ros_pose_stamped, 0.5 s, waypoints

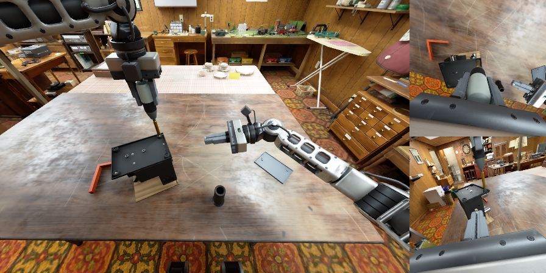R 441 -12 216, 0 98 -22, 100 0 0, 2. L 479 169 347, 0 0 -100, 9 -100 0, 37. Base. Head 0 46. Camera 121 0 563, 70 0 -72, 0 -100 0
right_pose: {position: {x: 0.4414, y: -0.0116, z: 0.2156}, orientation: {x: -0.552, y: -0.551, z: -0.443, w: 0.443}}
right_gripper: {position: 0.0018}
left_pose: {position: {x: 0.4789, y: 0.1691, z: 0.3465}, orientation: {x: -0.999, y: -0.044, z: 0.002, w: 0.001}}
left_gripper: {position: 0.0369}
base: {forward: 0.0000, left: 0.0000, turn_left: 0.000}
head: {pan: 0.000, tilt: 0.801}

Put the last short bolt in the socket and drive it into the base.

right_pose: {position: {x: 0.4413, y: -0.0121, z: 0.2159}, orientation: {x: -0.553, y: -0.553, z: -0.441, w: 0.440}}
right_gripper: {position: 0.0005}
left_pose: {position: {x: 0.4789, y: 0.1651, z: 0.3465}, orientation: {x: -0.999, y: -0.044, z: 0.000, w: 0.002}}
left_gripper: {position: 0.0269}
base: {forward: 0.0002, left: 0.0000, turn_left: 0.000}
